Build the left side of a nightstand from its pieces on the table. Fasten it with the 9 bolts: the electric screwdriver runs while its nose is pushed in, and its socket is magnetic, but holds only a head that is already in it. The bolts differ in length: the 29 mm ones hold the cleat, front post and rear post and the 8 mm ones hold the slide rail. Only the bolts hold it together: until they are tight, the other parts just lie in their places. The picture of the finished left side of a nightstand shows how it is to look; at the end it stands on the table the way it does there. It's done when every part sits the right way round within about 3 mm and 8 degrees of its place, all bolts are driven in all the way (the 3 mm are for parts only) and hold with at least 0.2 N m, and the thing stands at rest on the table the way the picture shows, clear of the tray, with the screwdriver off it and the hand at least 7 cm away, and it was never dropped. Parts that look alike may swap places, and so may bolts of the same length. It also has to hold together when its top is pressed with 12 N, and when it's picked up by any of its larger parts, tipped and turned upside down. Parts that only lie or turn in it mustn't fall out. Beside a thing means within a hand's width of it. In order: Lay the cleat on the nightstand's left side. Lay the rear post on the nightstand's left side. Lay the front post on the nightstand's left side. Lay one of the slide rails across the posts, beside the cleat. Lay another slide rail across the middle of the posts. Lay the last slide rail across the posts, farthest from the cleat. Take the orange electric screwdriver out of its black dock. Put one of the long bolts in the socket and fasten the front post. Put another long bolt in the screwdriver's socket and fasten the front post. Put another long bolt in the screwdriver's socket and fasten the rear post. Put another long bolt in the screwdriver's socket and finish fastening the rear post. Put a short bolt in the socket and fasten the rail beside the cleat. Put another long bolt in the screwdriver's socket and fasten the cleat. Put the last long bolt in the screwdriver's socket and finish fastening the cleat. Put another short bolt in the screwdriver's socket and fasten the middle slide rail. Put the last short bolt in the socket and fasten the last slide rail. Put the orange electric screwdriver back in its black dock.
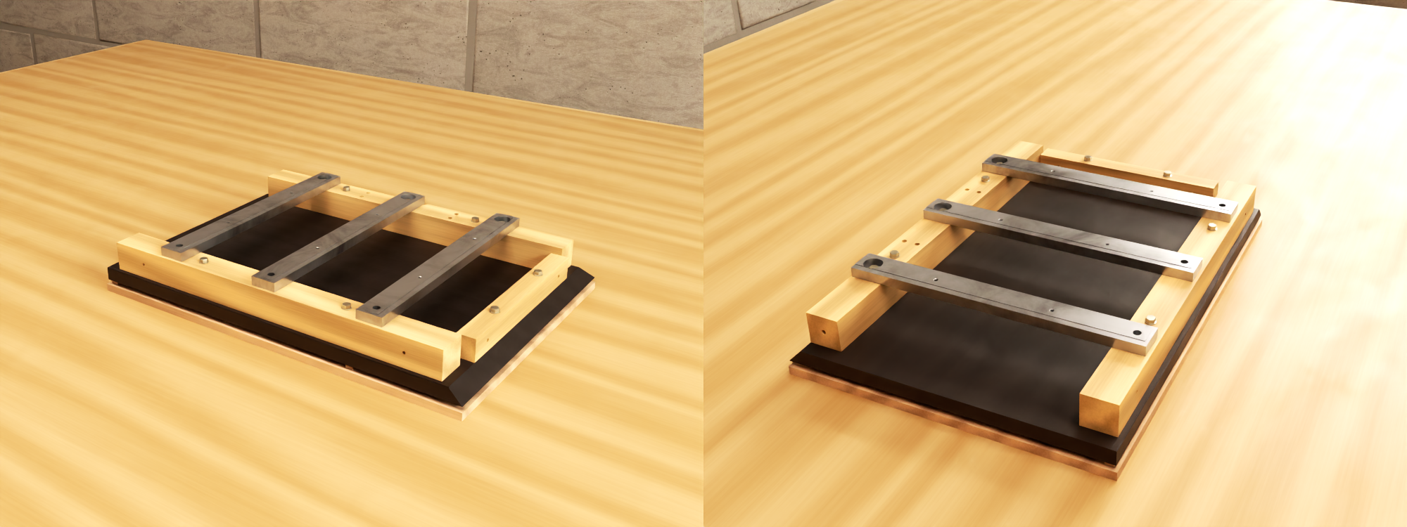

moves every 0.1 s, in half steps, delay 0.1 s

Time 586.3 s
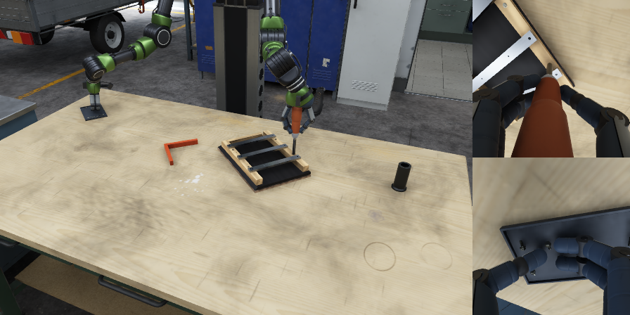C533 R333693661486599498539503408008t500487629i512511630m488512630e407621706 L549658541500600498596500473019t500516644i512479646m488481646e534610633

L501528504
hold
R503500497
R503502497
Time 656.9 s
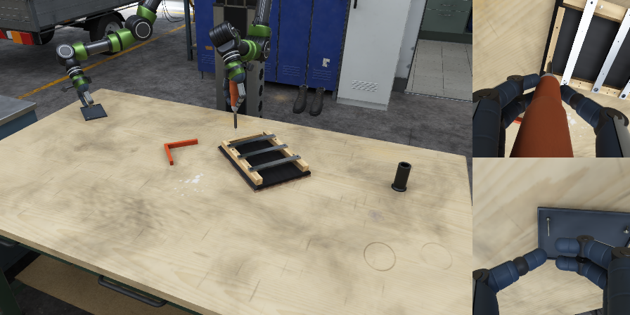C533 R336682641514599505441504581008t500487630i512512630m488511631e388611701 L497646571501600502556501417019t500516644i512479646m488481646e520622658

hold
hold
hold
hold
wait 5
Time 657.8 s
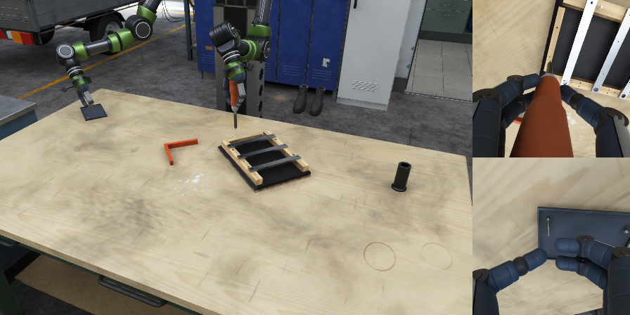C533 R336682641514599505441504581008t500487630i512512630m488511631e388611701 L497646571501600502556501417019t500516644i512479646m488481646e520622658

hold
hold
hold
hold
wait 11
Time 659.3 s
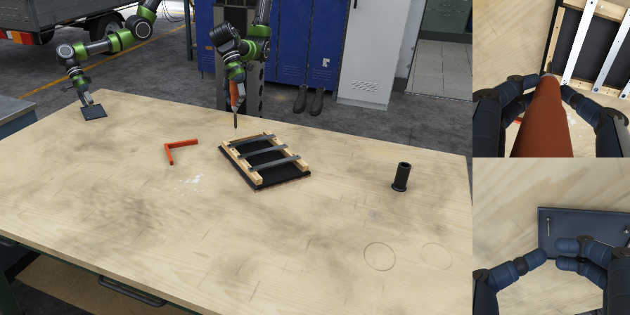C533 R336682641514599505441504581008t500487630i512512630m488511631e388611701 L497646571501600502556501417019t500516644i512479646m488481646e520622658

hold
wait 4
L503500503
L504502504
L504506507
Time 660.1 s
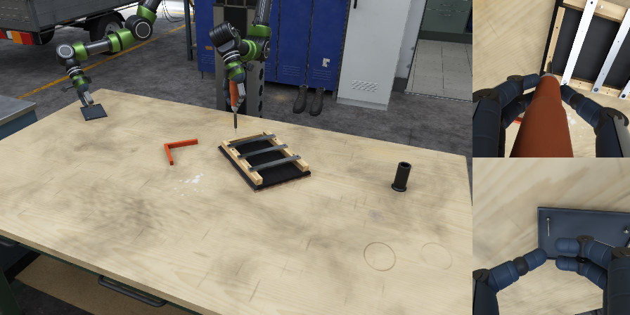C533 R336682641514599505441504581008t500487630i512512630m488511631e388611701 L497646571501600502556501417019t500516644i512479646m488481646e520623658

L506508508
L507508507
L506510506
L504510504
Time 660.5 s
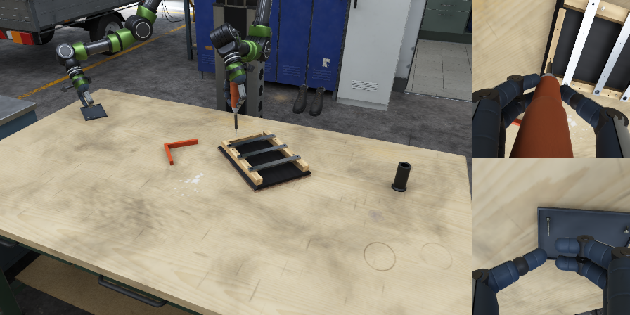C533 R336682641514599505441504581008t500487630i512512630m488511631e388611701 L498648572501600502556501417019t500516644i512479646m488481646e521623660

L503510503
L503508503
L501506501
L501506501
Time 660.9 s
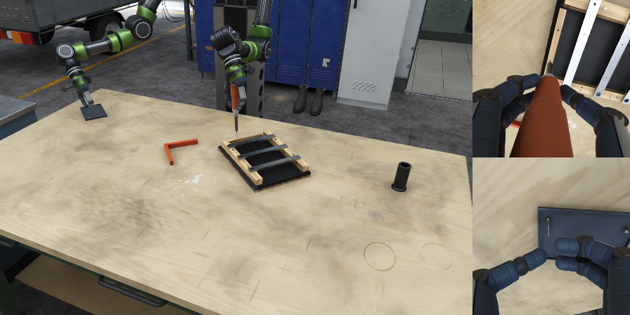C533 R336682641514599505441504581008t500487630i512512630m488511631e388611701 L498650573501600502556501417019t500516644i512479646m488481646e521623660

L500504500
L501504501
L501504501
L501504501
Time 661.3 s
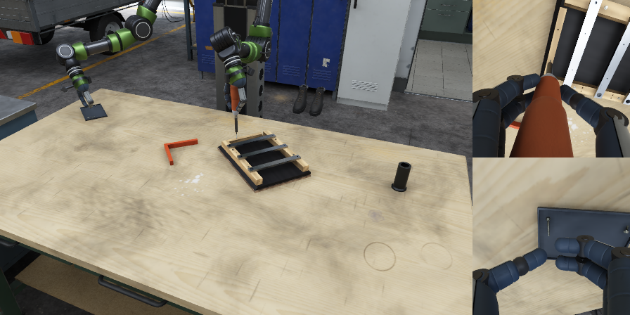C533 R336682641514599505441504581008t500487630i512512630m488511631e388611701 L498651572501600502556501417019t500516644i512479646m488481646e522623661

L501506501
L501510501
L503512503
L503512503
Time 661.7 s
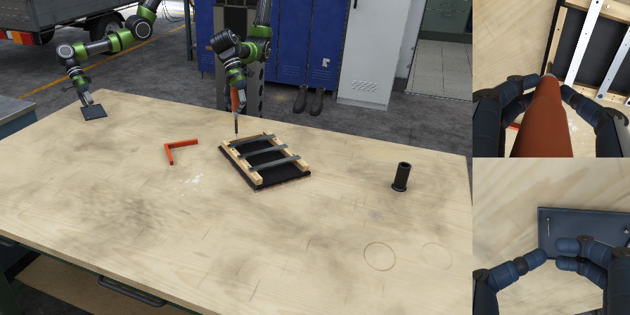C533 R336682641514599505441504581008t500487630i512512630m488511631e388611701 L498653572501600502556501417019t500516644i512479646m488481646e522624661

L501512501
L501512501
L501510501
L503508503
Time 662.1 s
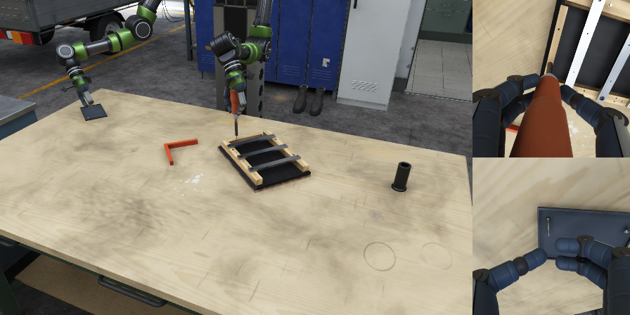C533 R336682641514599505441504581008t500487630i512512630m488511631e388611701 L498655572501600502556501417019t500516644i512479646m488481646e522624662

hold
L504504501
L503504500
L501504501
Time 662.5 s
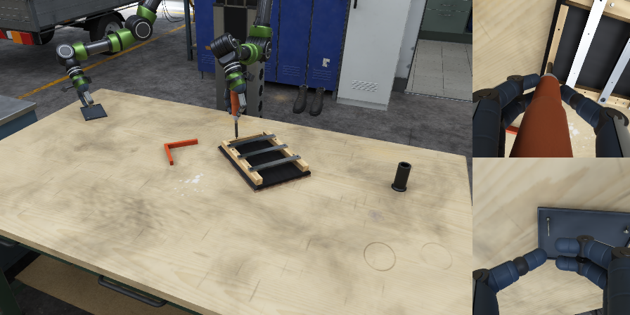C533 R336682641514599505441504581008t500487630i512512630m488511631e388611701 L498656572501600502556501417019t500516644i512479646m488481646e522624662

L501504501
hold
L501498501
hold
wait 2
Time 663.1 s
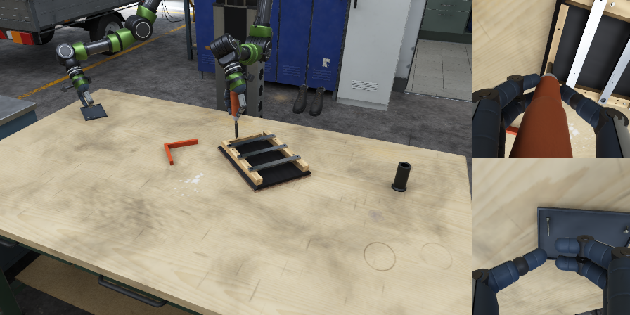C533 R336682641514599505441504581008t500487630i512512630m488511631e388611701 L498656572501600502556501417019t500516644i512479646m488481646e522624662

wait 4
L501504501
L501510501
L503514503
L503518503
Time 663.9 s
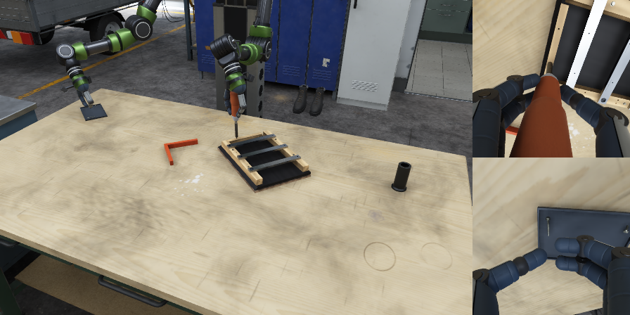C533 R336682641514599505441504581008t500487630i512512630m488511631e388611701 L497657572501600501556501417019t500516644i512479646m488481646e522624662

L503518503
L504520501
L504518501m500515495
L503522503
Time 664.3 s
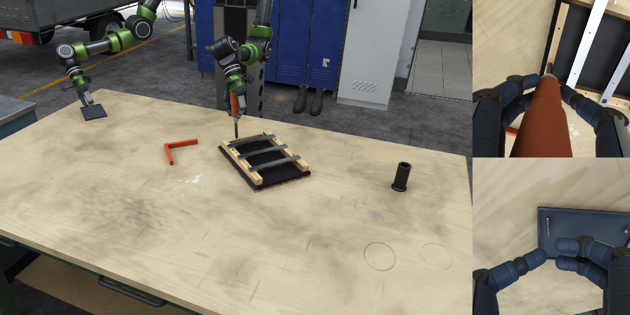C533 R336682641514599505441504581008t500487630i512512630m488511631e388611701 L498658572501600501556500417019t500516644i512479646m488481646e522624662

L503522503i500520493
L503524503t500480491i500518494m500516494
hold
hold
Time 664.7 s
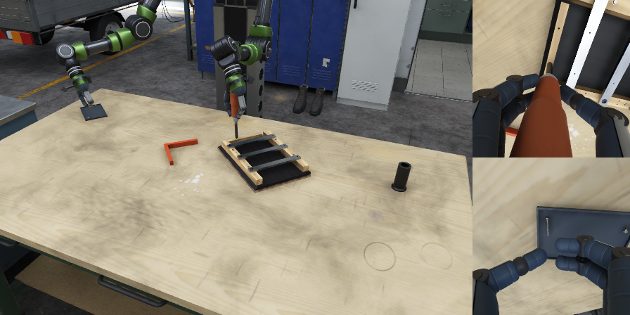C533 R336682641514599505441504581008t500487630i512512630m488511631e388611701 L497658572501600501556500417018t500516644i512479646m488481646e522624662

L504524504
hold
hold
hold
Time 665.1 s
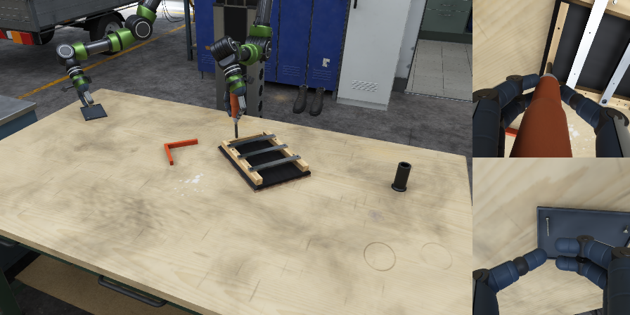C533 R336682641514599505441504581008t500487630i512512630m488511631e388611701 L498658572501600501556500417018t500516644i512479646m488481646e522624662

hold
hold
hold
R501502499 L503524503
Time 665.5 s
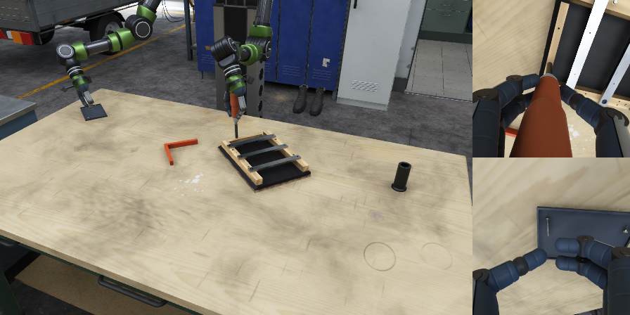C533 R336682641514599505441504581008t500487630i512512630m488511631e388611701 L498659572501600501556500417018t500516644i512479646m488481646e522624662

R500510497
R497522494
R493536490
R491546489 L504524504
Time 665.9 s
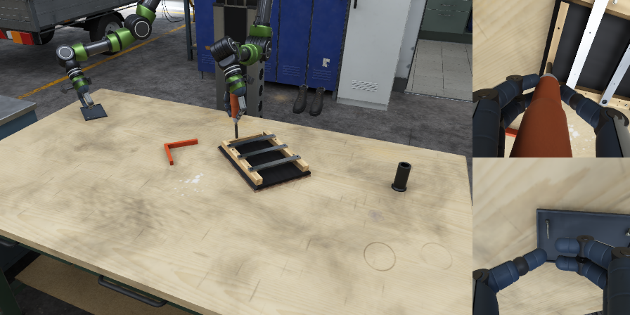C533 R336685640515599505441504581008t500487630i512512630m488511631e386609700 L498659572501600501556500417018t500515644i512479646m488481646e522624662

R493546490501502501500
R497540494
R500528497
R501518499
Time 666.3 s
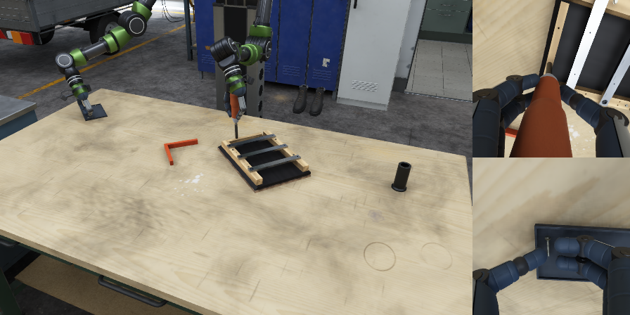C533 R335692639514599506442504581008t500487630i512512630m488511631e382605696 L498659572501600501556500417018t500515644i512479646m488481646e522624662

L503524506
hold
hold
hold
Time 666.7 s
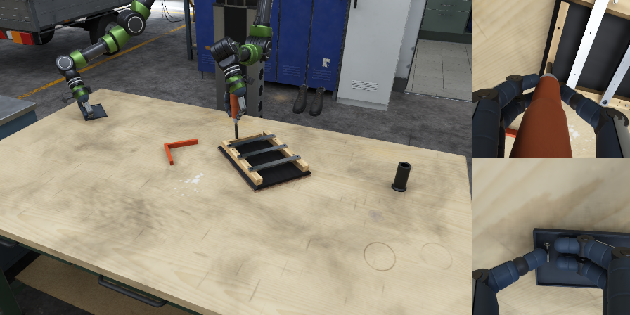C533 R335693639514599506442504581008t500487630i512512630m488511631e381604696 L497659572501600501556500417018t500516644i512479646m488481646e522624662

L504524504
hold
L504524504
hold
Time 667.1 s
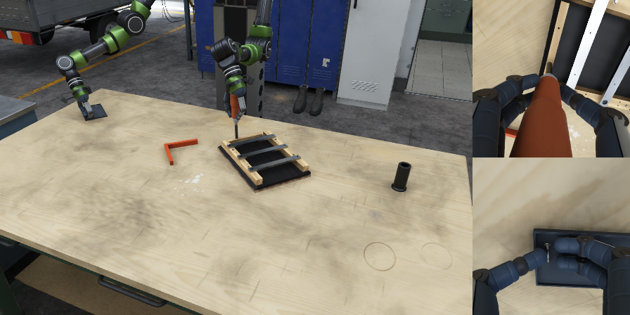C533 R335693639514599506442504581008t500487630i512512630m488511631e381604696 L498659572501600501556500417018t500516644i512479646m488481646e522624662

R501500499
R501502499 L504526504
R501502499
R503504500
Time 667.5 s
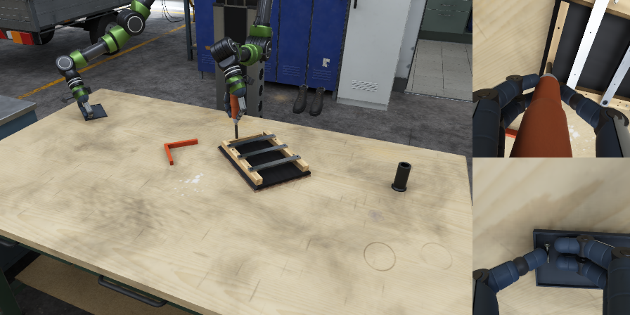C533 R334693639514599506442504581008t500487630i512512630m488511631e381603696 L498659572501600501556500417018t500515644i512478646m488481646e522624662

hold
R503504500
R503504500
R501498499i500499500
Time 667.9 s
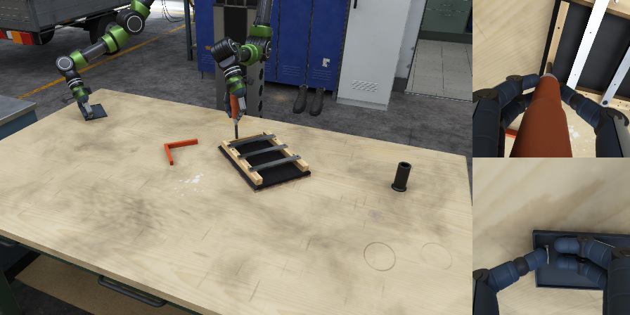C533 R334694639514599505442504581007t500488629i512512630m488511631e380603695 L498660572501600501556500417018t500515644i512478646m488481646e522624662

Rt500500501
hold
hold
hold
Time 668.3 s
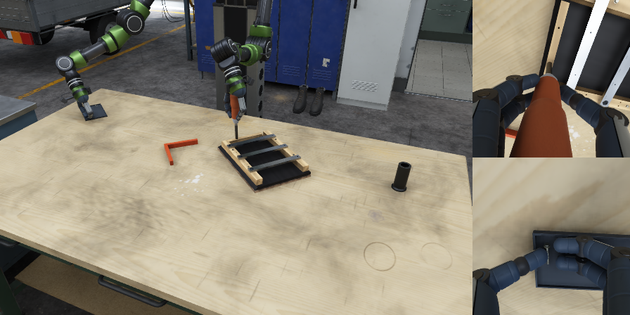C533 R334694639514599505442504581006t500488630i512511630m488511631e381603695 L498660572501600501556500417018t500515644i512478646m488481646e522624662

R503500500t500499500
hold
L501524504
hold
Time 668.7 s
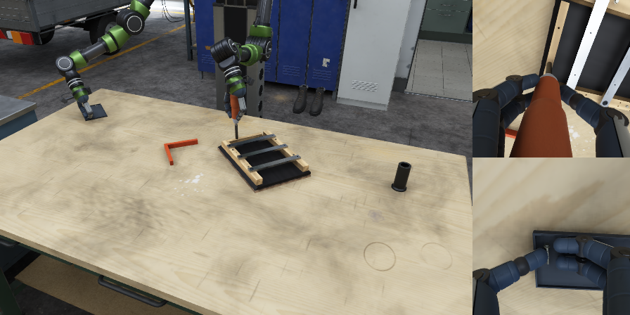C533 R334694639514599505442504581007t500488629i512511630m488511631e381603695 L498660572501600501556500417018t500515644i512478646m488481646e522624662

L503526506
Ri500501501
R504500499t500501501i500499501m500498500
R504502499t500504500i500495500m500494499
